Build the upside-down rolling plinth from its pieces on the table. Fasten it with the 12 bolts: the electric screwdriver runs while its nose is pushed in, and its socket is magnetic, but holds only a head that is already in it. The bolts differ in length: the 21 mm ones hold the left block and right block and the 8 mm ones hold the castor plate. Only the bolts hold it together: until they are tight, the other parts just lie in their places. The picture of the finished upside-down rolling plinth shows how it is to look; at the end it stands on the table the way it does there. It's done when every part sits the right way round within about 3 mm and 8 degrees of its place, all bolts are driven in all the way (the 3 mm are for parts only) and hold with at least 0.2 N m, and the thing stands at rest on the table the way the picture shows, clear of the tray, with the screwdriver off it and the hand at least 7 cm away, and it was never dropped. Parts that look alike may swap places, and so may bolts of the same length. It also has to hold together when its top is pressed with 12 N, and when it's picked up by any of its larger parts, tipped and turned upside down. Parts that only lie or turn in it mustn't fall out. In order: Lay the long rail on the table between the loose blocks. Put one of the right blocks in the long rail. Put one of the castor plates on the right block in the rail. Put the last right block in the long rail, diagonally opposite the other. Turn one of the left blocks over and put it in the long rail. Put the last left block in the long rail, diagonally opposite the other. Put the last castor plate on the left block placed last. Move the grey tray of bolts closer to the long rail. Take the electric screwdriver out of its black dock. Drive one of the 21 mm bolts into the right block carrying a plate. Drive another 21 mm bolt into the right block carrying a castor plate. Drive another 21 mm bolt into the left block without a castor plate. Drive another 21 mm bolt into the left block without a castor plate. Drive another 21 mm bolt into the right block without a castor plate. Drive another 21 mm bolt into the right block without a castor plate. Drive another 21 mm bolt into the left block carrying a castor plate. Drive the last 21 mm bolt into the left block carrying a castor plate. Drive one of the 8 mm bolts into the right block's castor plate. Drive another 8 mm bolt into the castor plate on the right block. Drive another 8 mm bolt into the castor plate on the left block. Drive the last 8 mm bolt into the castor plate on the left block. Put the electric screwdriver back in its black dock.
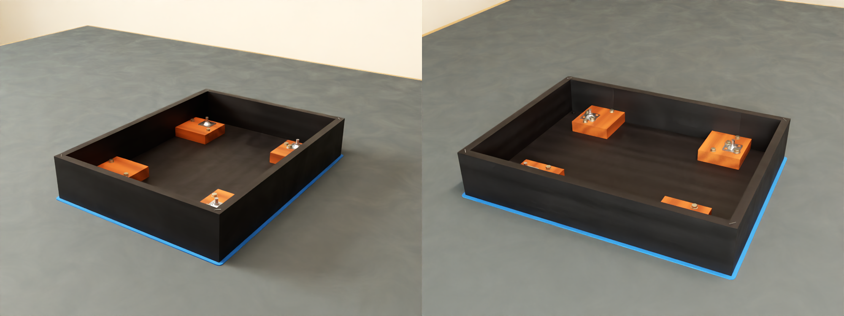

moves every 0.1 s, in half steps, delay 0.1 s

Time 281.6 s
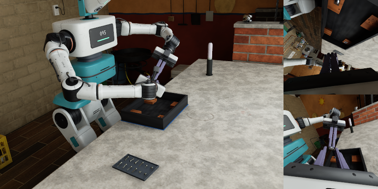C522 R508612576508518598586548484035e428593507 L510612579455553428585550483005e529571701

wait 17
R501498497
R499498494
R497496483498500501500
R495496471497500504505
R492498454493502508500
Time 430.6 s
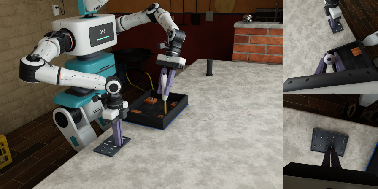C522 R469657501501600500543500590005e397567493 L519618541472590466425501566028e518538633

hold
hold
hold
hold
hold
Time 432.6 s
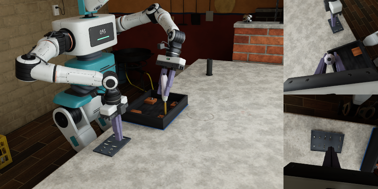C522 R470651504507600507553490584002e392565493 L519618541472590466425501566028e518538633

R515494523528536484500
R514494524529536486500 L498510501
R514494524531536490500 L500512500
R514496524534536490500
R515496523534536490500
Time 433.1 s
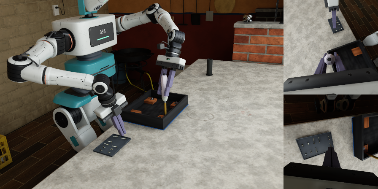C522 R474649510525593528575463555002e384566494 L519619541472590466425501566028e518539633

R515492523535534492500e481498504 L498510501
R515492523536532494500
R514492524536530495500 L498512501
R512492525540530498500
R513490523540528498500
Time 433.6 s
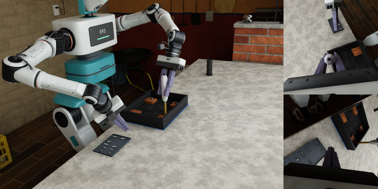C522 R478647517542578547584447513002e380567495 L519619541472590466425501566028e518538633

R515490522540526498500
R515492522542526501500
R513492523545524502500 L497510499
R513490523545522502500
R512488521543518503500 L497512499
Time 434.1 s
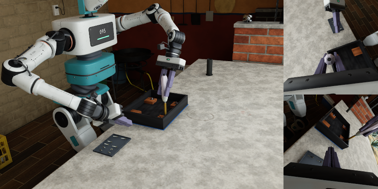C522 R482644524555555562582451470002e379572496 L519619541472590466425501566028e518538633

R512488521544516505500
R510488522547516506500 L499512498
R510488522547514506500
R512488521547512506500
R512488521544510505500 L498510501
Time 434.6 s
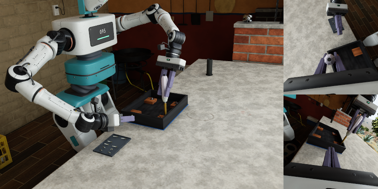C522 R484640530563528572577475442002e382579497 L519619541472590466424501565028e518539632

R512490521538506506500e520522503
R514494520531504506500
R514496517520502503500
R511498515513502502500
R506500510
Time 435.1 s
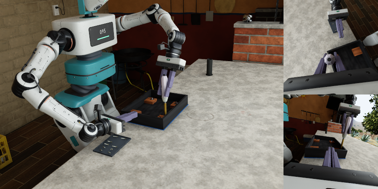C522 R488638536566510575575497434002e386584498 L519619541472590466425501566028e518539633

R503500505
hold
hold
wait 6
L499508498
L499502498
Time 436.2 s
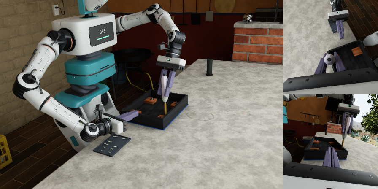C522 R488638537566509574575498434002e386584498 L519619541472590466425501566028e518539632

L497490499
L498474501
L498448501
L497430502
L492426498
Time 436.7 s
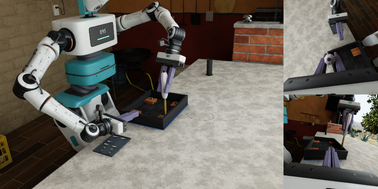C522 R488638537566509574575498434002e386584498 L518611541472590466425501566028e517533634

L484430493
L466446489
L446462482
L425482478
L409496478
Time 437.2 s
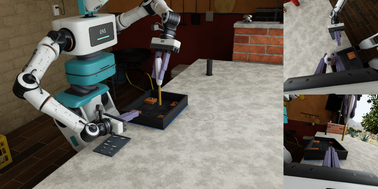C522 R488638537566509574575498434002e386584498 L509596537472590466425501566028e512525632

L405502478
L411502481
L428504486
L450504489
L476502495
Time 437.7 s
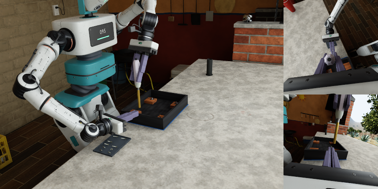C522 R488638537566509574575498434002e386584498 L486597532472590466425501566028e505521628

L493502499
hold
L500500500
hold
hold
hold
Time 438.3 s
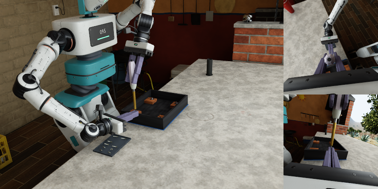C522 R488638537566509574575498434002e386584498 L484598532472590466425501566028e505521627

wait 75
L501500502
L502500503
L503502505
L505504504
L504502503
L501500502
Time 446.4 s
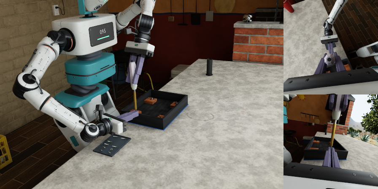C522 R488638537566509574575498434002e386584498 L485599532472590466425501566028e505521628

L501500502
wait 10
L502500499
L502502499
hold
L500504500
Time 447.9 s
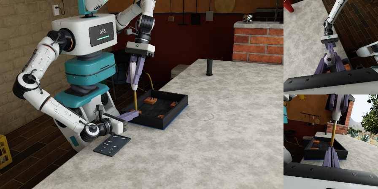C522 R488638537566509574575498434002e386584498 L485600532472590466425501566028e506521628

L500506500
L500506500
L501508502
L501508502
L501510502
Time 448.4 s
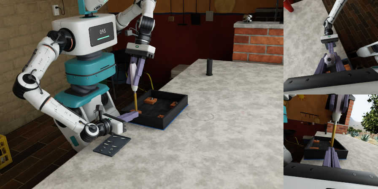C522 R488639537566510574575499434002e386584498 L485601532471590466425501566028e506522628

L500510500
L500510500
hold
hold
hold
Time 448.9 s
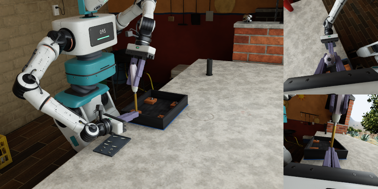C522 R488639537566510574575499433001e386584498 L485602532471590466425501566028e506522628

L500504500
L500500500
L498496501
L499494503
hold
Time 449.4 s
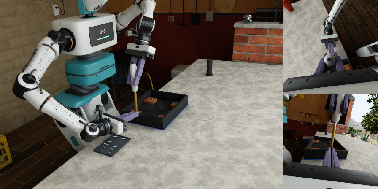C522 R488638537566509574575498434001e386584498 L485601532472590466425501566028e506522628

L500500500
hold
hold
hold
hold
hold
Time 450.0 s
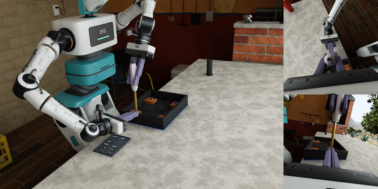C522 R488638537566509574575498434001e386584498 L485601533472590466425501566028e506522628

R500500500502500499514
R500500500500500500508
hold
hold
hold
R497500499 L501498502
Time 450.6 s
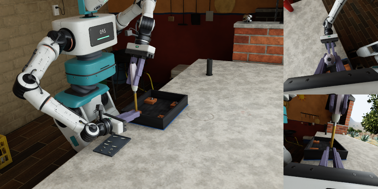C522 R488638537566509574575498434010e386584498 L485601533472590466425501566028e506522628

R496500497 L502496503
R492500493500500504500 L504496511
R489502488500502512500 L503496521
R484504484498504522500 L503498537
R478506481498504533500 L501498555
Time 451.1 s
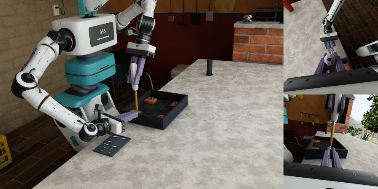C522 R486638535566513574574503433008e384581497 L486601536472590466425501566028e508519632

R474508478497508543500 L498500570
R474512478494510551500 L495504581
R474514478493514557500 L493510577
R473514476493518557500 L494516563
R472514475493522557500 L496522541
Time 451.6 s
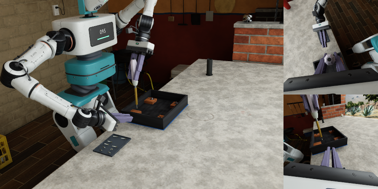C522 R479641529560546566559531425008e376568496 L484602555472589465425502566028e512512648

R470514476493524557500 L498528524
R468514477491526553500 L500528512
R469512474488530553500 L500524504
R469510474487532551500 L501518502
R469508474484534548500 L503510501
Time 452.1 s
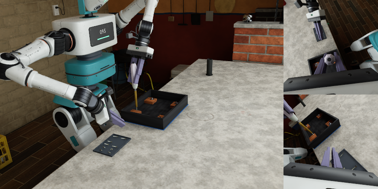C522 R470644522542578547517544412008e373563497 L484610560472590466425501566028e514514648

R469508474483538547500
R470506471481540543500
R469506469477540541500e529488490
R467506470476540539500
R469508474477538533500
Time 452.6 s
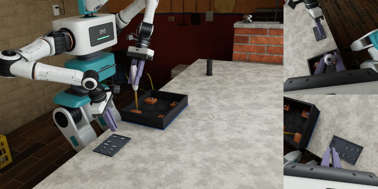C522 R462646514518597519469524408008e379560495 L484611560472590466425501566028e514514648

R474510478479532528500
R481510483483524519500
R487512489489518513500
R491512496493510508500
R496510497
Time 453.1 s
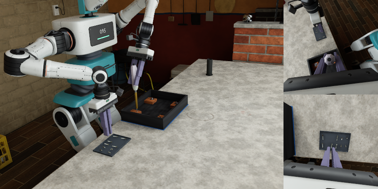C522 R456649510500600502444501417008e386560494 L484611560472590466425501566028e514514648

hold
R500502500500500500500
hold
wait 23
L498500501
L498504501
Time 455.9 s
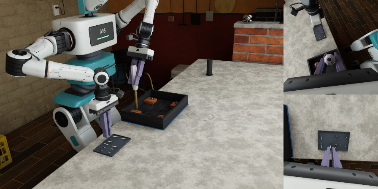C522 R456650509499600501444500417008e386561494 L484611560472590466425501566028e514514648

L498506501
L500506500
L500506500
L500504500
hold
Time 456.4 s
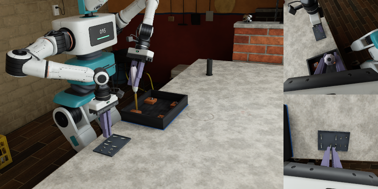C522 R456650509499600501444500417008e386561494 L484613560472590466425501566028e514514647

hold
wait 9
L498502501
L500506500
L501506502
L501504502
